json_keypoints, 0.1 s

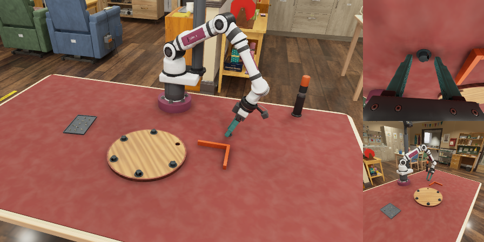R 185 302 21, -2 -40 -92, 100 -9 2, 46. Camera 1225 368 724, -81 -22 -54, -27 96 1
{"arm": {"points": [187.6, 350.2, 130.7, 152.2, 305.0, 20.3, 218.1, 298.9, 21.5]}}

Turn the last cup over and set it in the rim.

{"arm": {"points": [188.7, 332.1, 136.4, 153.5, 305.6, 20.0, 219.2, 297.6, 20.7]}}
